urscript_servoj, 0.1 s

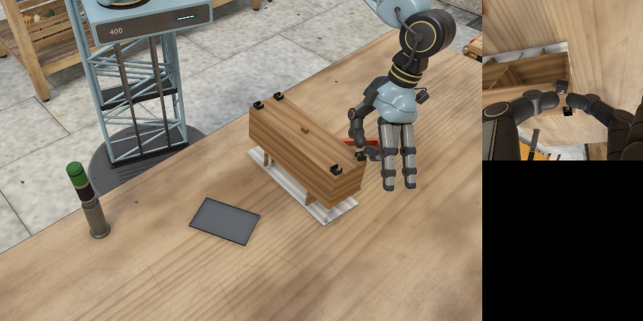R joints -39 57 -19 62 1 71 28, 814 345 951, 0 -29 -96, 100 -2 0, 8, tips 0 -17 158, 30 125 157, 0 15 160, -30 124 157. Torso joints 505. Base. Camera 1377 -184 1638, -65 28 -71, 39 92 0
servoj([-0.6754, 0.9963, -0.3315, 1.0763, 0.0167, 1.2340, 0.4812])
rq_move(241)
set_thumb([0.000, -0.017, 0.158])
set_index([0.030, 0.125, 0.157])
set_middle([0.000, 0.015, 0.160])
set_ring([-0.030, 0.124, 0.157])
set_torso([0.505])
set_base([0.000, 0.000, 0.0000])

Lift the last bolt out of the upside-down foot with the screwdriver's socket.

rq_move(240)
set_thumb([0.000, -0.017, 0.157])
set_index([0.030, 0.124, 0.157])
set_ring([-0.030, 0.125, 0.157])
set_base([0.000, 0.000, -0.0002])
